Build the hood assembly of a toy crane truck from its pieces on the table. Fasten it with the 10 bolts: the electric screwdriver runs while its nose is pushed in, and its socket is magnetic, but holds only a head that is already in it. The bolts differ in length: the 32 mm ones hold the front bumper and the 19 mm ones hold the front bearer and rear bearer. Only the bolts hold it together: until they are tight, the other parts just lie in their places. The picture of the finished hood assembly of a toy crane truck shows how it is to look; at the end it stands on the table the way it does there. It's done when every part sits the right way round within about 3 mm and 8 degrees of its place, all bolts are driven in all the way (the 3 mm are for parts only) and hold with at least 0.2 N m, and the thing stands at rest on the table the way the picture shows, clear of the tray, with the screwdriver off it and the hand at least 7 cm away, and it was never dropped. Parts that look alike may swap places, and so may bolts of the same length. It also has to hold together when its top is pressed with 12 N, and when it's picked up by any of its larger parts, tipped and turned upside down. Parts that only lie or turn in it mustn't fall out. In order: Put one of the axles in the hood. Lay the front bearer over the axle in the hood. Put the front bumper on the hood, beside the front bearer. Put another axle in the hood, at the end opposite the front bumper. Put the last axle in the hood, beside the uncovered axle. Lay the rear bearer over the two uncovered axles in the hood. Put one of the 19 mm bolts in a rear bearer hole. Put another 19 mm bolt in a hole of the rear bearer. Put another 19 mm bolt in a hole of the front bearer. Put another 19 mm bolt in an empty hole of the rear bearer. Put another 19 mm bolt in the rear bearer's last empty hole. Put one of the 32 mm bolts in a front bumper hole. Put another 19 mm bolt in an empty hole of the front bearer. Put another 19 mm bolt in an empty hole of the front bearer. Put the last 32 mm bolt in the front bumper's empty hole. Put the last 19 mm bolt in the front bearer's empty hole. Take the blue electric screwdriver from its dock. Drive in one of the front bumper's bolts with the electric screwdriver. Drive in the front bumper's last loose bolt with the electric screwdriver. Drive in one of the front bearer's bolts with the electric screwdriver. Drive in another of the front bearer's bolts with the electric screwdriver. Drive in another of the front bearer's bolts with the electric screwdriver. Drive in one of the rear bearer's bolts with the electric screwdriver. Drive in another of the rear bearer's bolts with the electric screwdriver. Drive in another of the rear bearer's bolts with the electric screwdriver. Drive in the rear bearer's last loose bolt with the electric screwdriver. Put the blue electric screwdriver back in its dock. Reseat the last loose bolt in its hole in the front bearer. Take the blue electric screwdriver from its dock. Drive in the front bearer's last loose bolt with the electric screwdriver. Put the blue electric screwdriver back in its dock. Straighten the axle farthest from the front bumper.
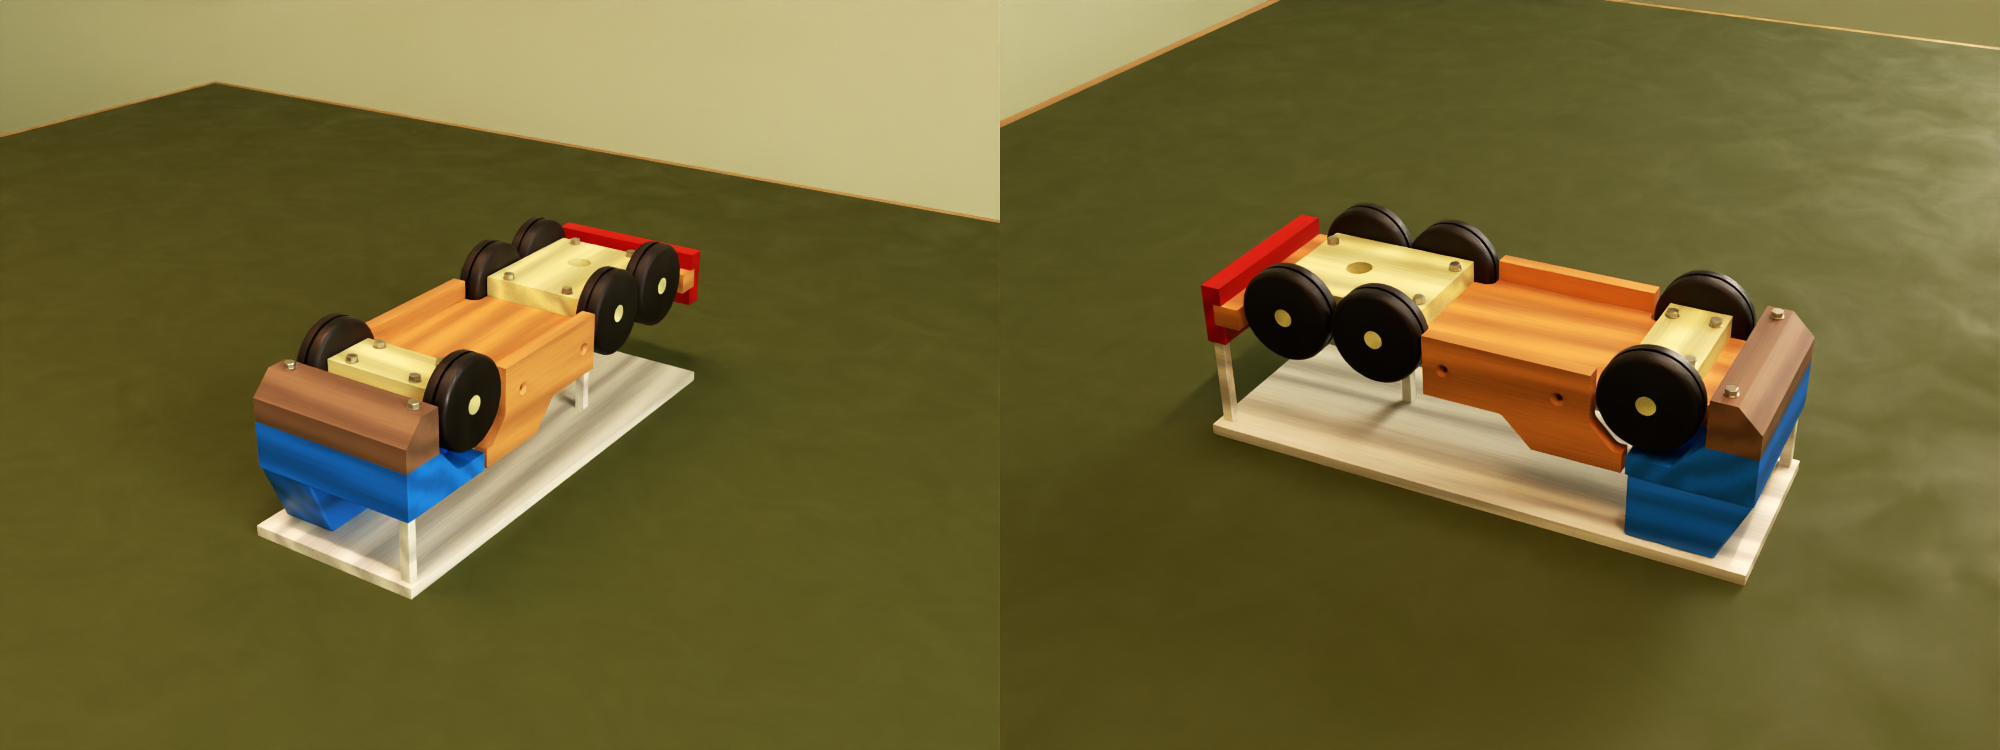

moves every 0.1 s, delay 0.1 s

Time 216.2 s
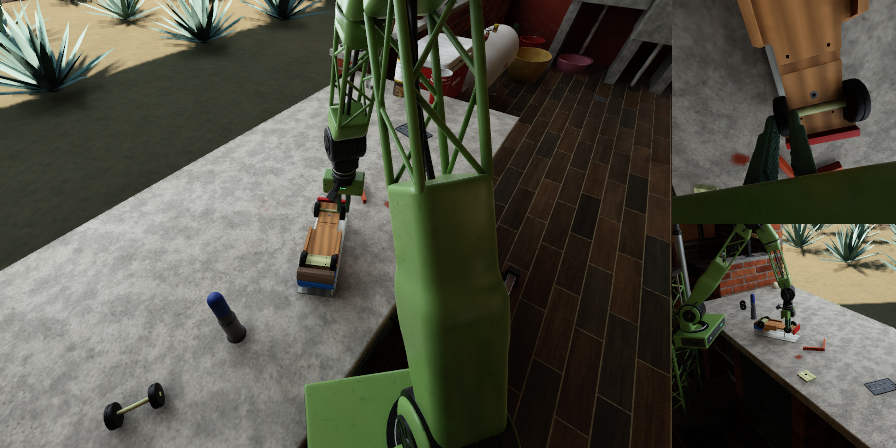C547 R500663414500600500401500513013e512493370 E492548

R500500500500500500509
hold
hold
hold
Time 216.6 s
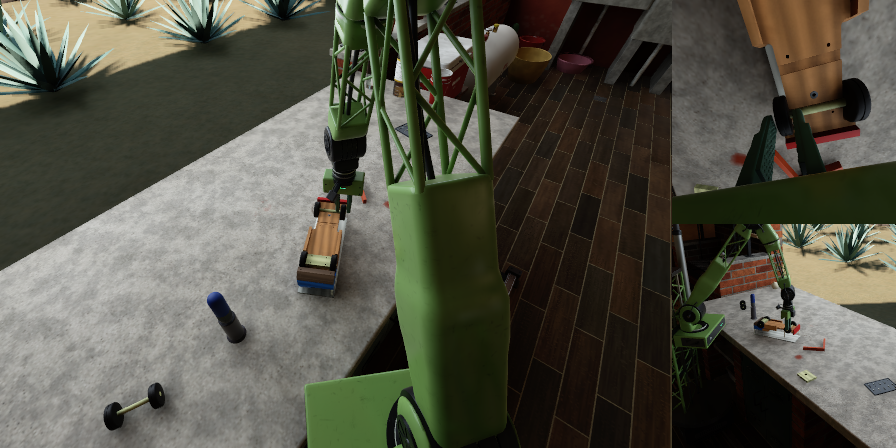C547 R500663414500600500401500513022e512493370 E492548

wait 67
R500499500
R500496500
R500490500
R500482500
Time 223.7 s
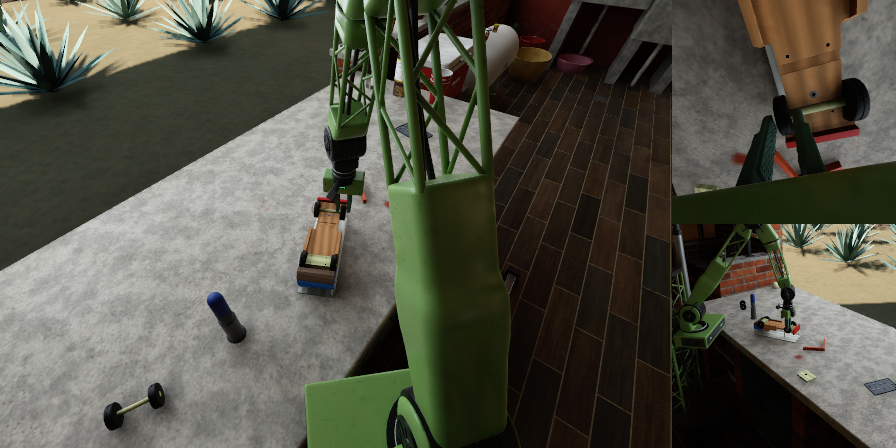C547 R500662414500600500401500513022e512492368 E492548

R500476500501500500504
R500474500
R500476500
R500482500
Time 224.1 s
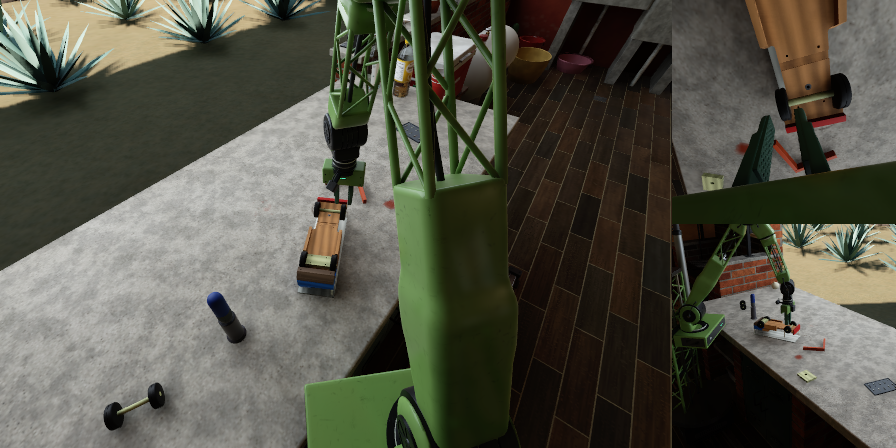C547 R500650414500600501401500513026e515485360 E492548

R500488500499500500500
hold
R500499500
hold
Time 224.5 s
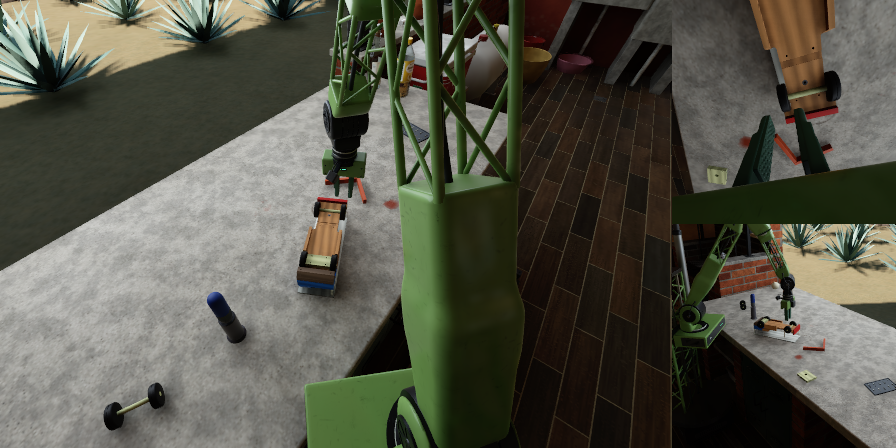C547 R500647414500600500401500513026e516484357 E492548

hold
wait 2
B502498504
B505496511
B508492519
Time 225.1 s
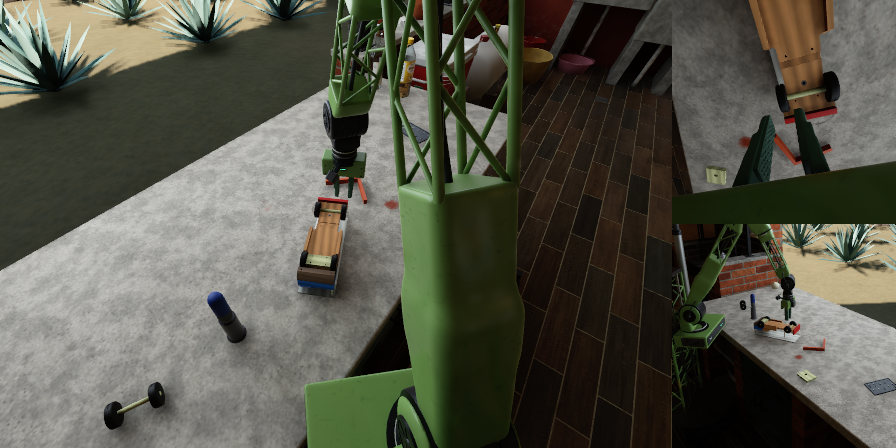C547 R500647414500600500401500513026e515484357 E492548

B511488526
B514485532
B517482539
B520478545
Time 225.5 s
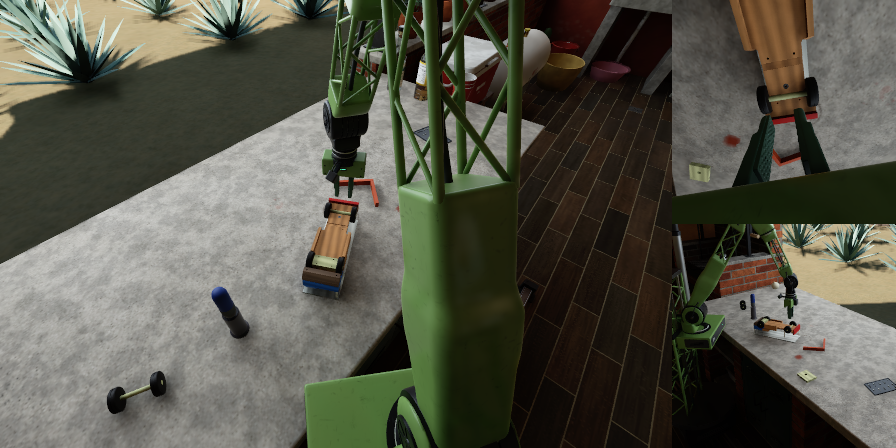C547 R500647414500600500401500513026e515484357 E492548

B521473551
B523468557
B525464562
B526460567
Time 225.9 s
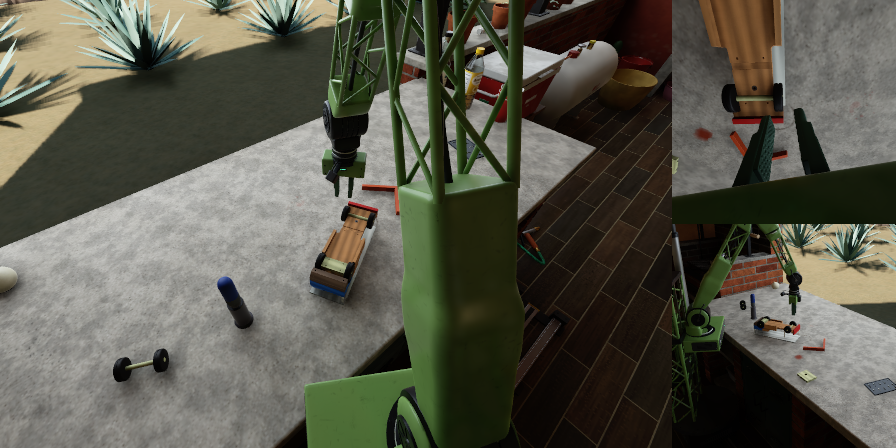C547 R500647414501600500401501513026e516484356 E492548

B525455571
B524450574
B523445577
B521441580
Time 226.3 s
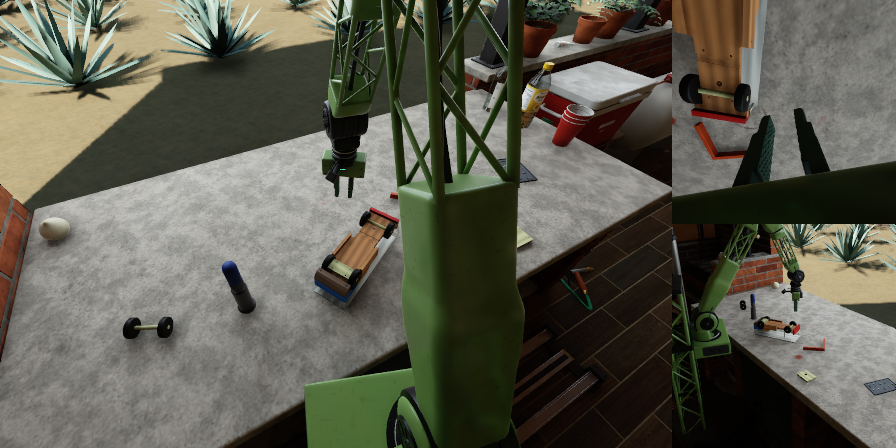C547 R500647414501600500401501513026e516484357 E492548

B518439582
B514437582
B510435583
B506435583
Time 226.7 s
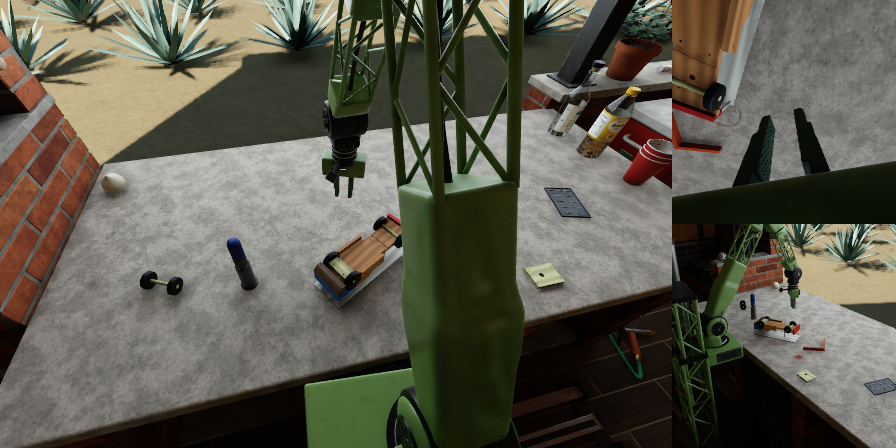C547 R500647414501600500401501513026e515484357 E492548

B502436582
B497438580
B494440578
B491443576
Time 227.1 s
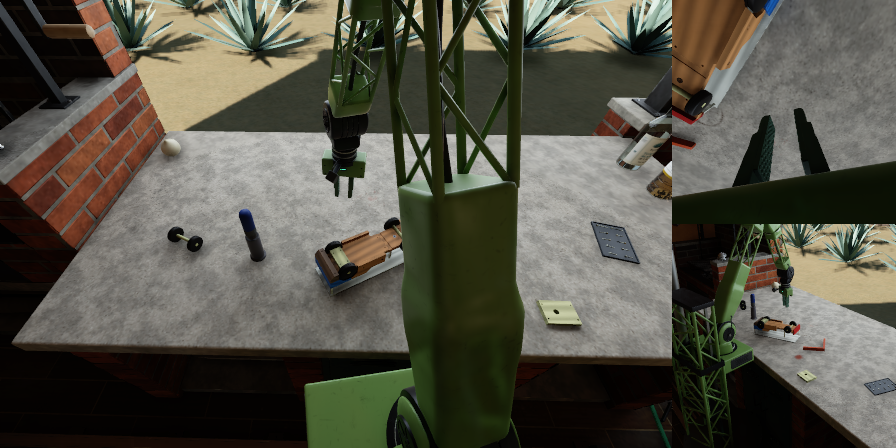C547 R500647414501600500401501513026e515484358 E492548

B488448572
B487453568
B485458564
B484462559
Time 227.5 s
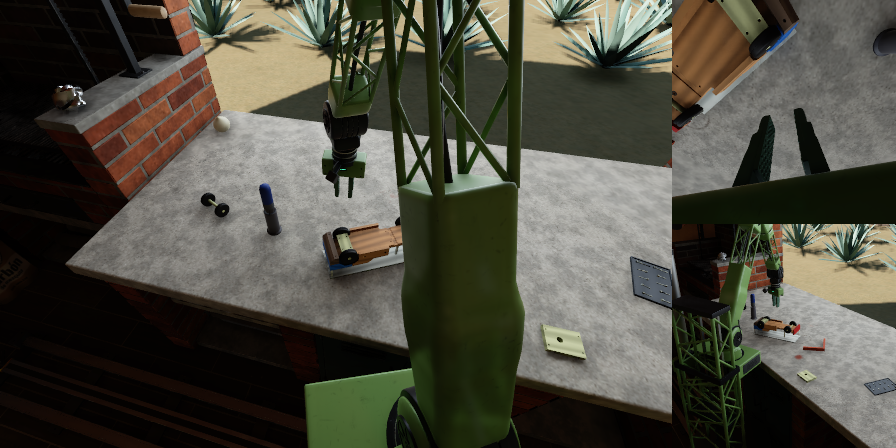C547 R500647414501600500401501513026e516484359 E492548

B485467553
B486472547
B487477542
B488482535
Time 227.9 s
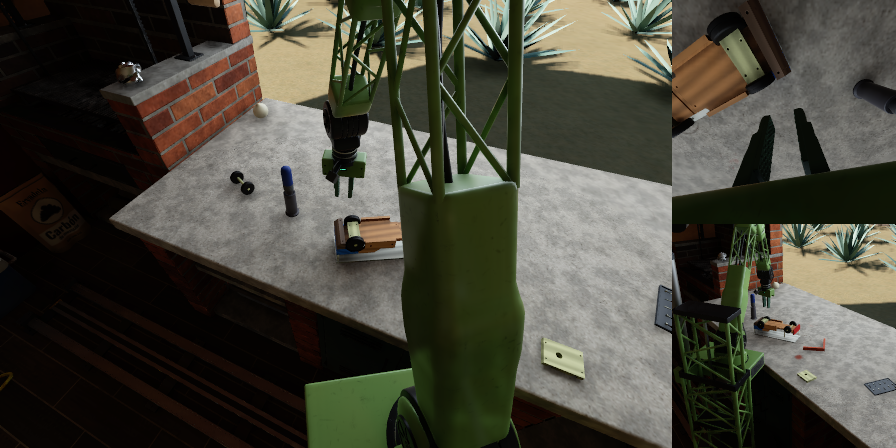C547 R500647414501600500401501513026e515484357 E492548

B491486528
B493489521
B495493514
B498497507
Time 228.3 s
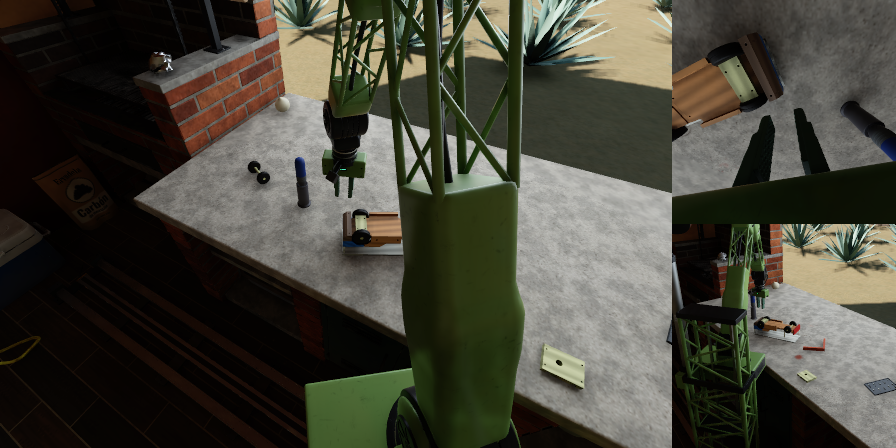C547 R500647414501600500401500513026e516484357 E492548

hold
hold
hold
hold
hold
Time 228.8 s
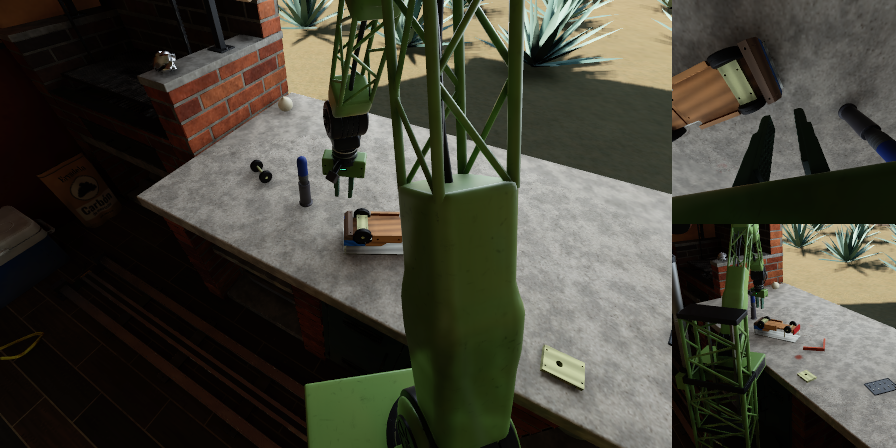C547 R500647414500600500401500513026e516484357 E492548

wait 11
R500497500
R499492501501500500500
R498484503503501501500
R495476505505502502500
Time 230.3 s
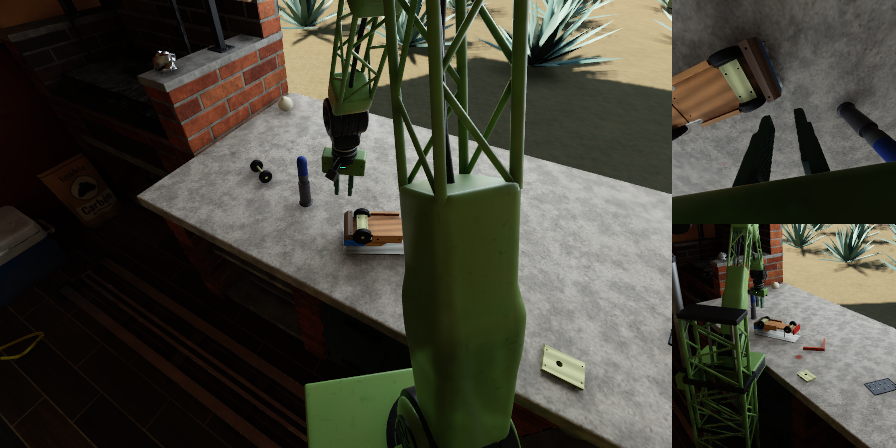C547 R499642415499600503401499514026e516482354 E492548

R489469511505503502500
R481466518505505503500
R474468525505508504500
R469472529504510505500
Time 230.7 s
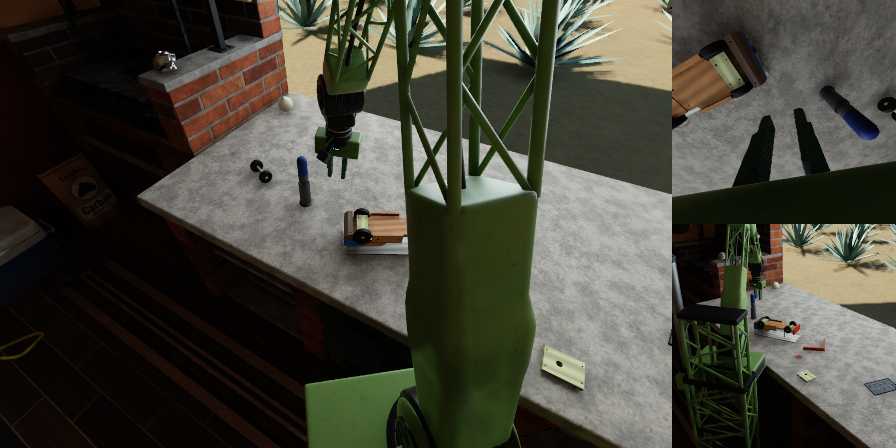C547 R492629422496599510403494522026e516477345 E492548

R464479532501511505500
R463486534500512505500
R461493534499512504500
R460497533498513505500
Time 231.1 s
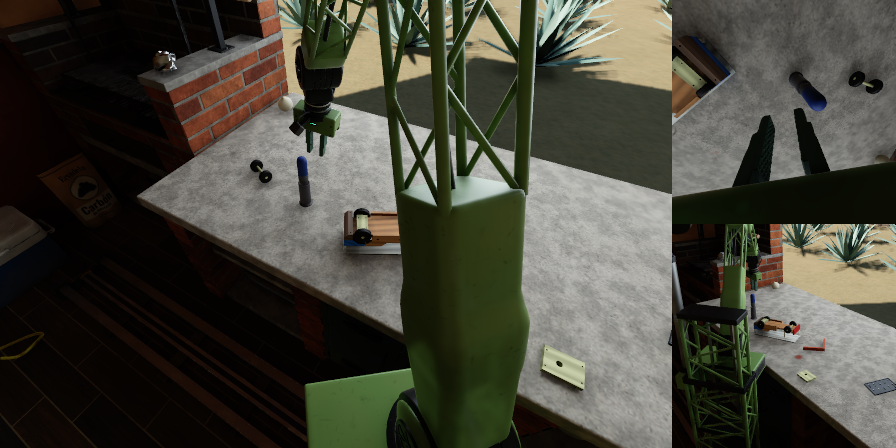C547 R473622438491599511410487541026e510481350 E492548

R460502535497513505500
R461505534496512504500
R462510534496512504500
R462513533496513504500
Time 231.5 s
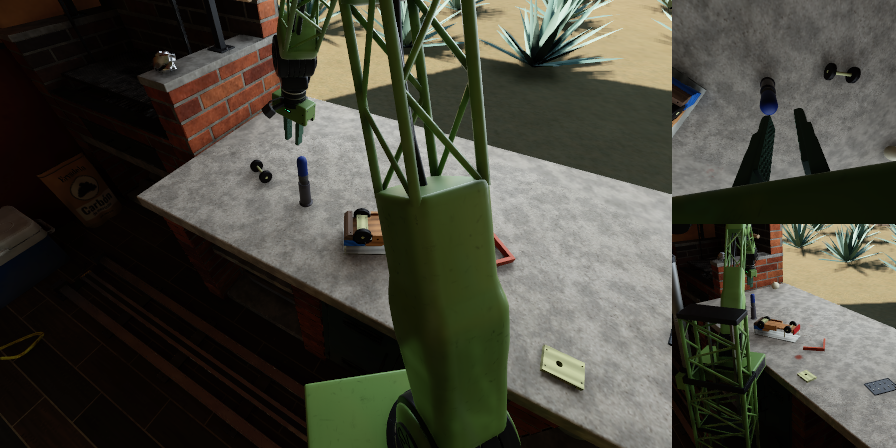C547 R458624451488599507419486556026e501490362 E492548

R463517532495512504500
R464522530495511504500
R466527529495511503500
R467530527494511502500
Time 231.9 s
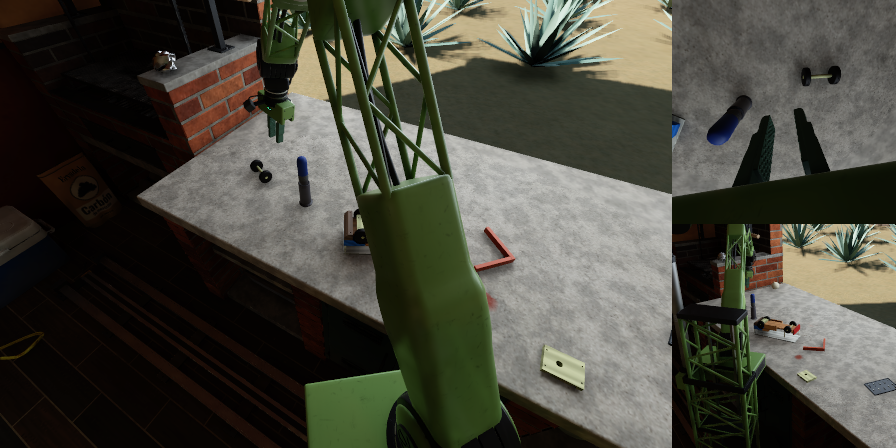C547 R442634464484599502431488571026e491504377 E492548

R470535524494509502500
R475539520494508501500
R481542516494507500500
R486545513495505500500
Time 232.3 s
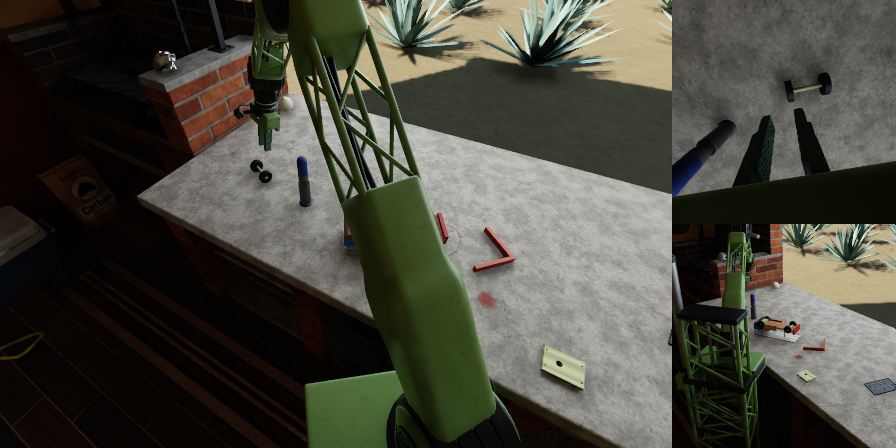C547 R430650473483598494440495580026e482521391 E492548

R491541508496503500500
R495534503497502499500
R498525501498501499500
R500516500
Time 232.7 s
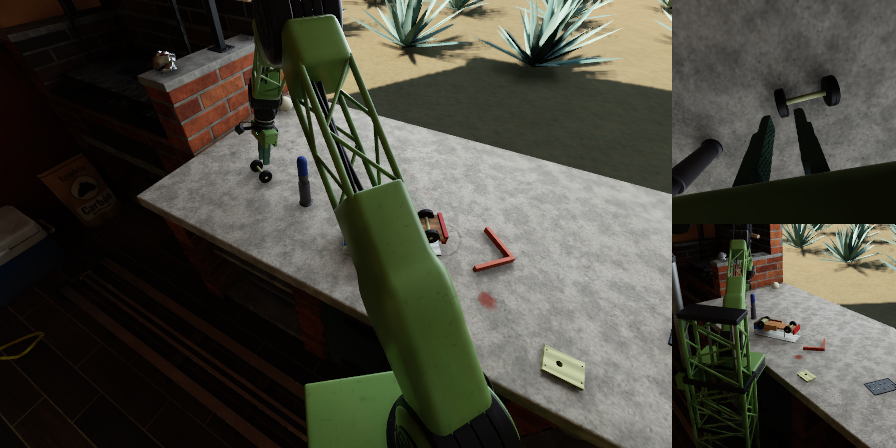C547 R428666475484598489443500582026e478533398 E492548

R501508500499500500500
hold
hold
hold
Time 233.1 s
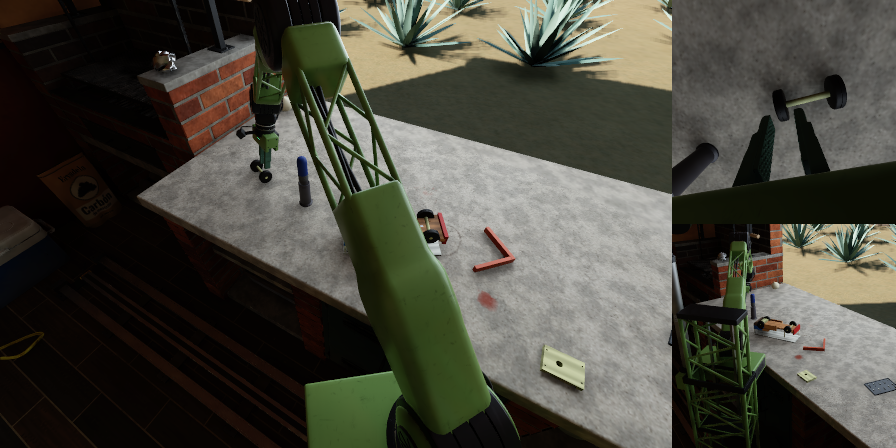C547 R428668475484598488443501582026e478535400 E492548

hold
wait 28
R500502499
R501504497
R501507497500499500500
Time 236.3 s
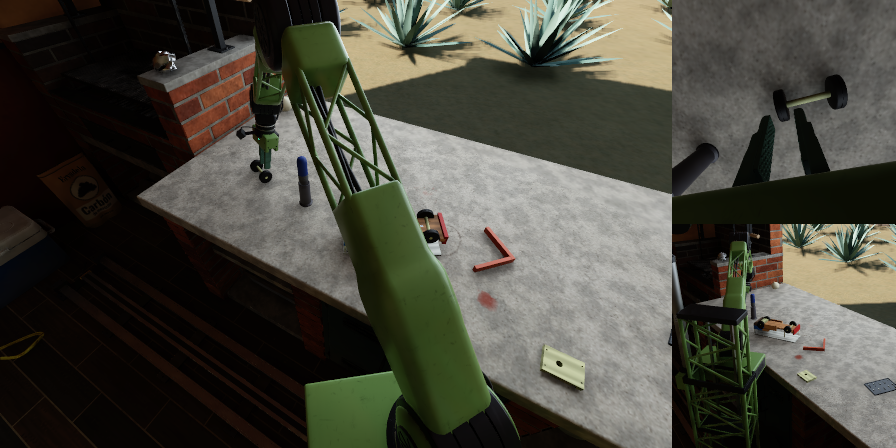C547 R428669474484598488443501582026e478535400 E492548

R500510498
R499514498
R498516498
R498514498
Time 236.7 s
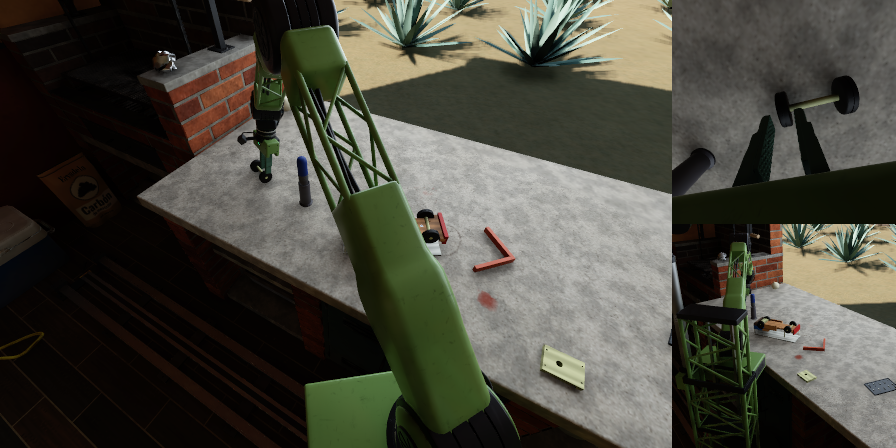C547 R427675473484598488442501582026e476537401 E492548

R498510499
R499505499
hold
hold
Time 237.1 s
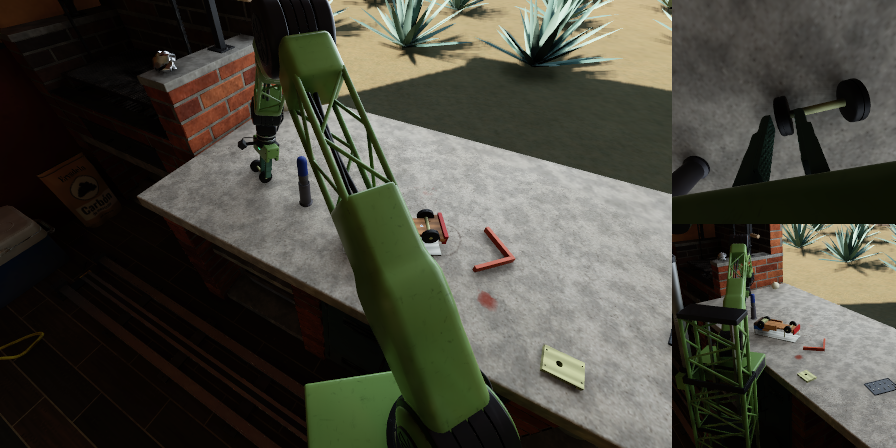C547 R427677473484598488442501582026e476539402 E492548

R500500500500500500474
hold
hold
hold
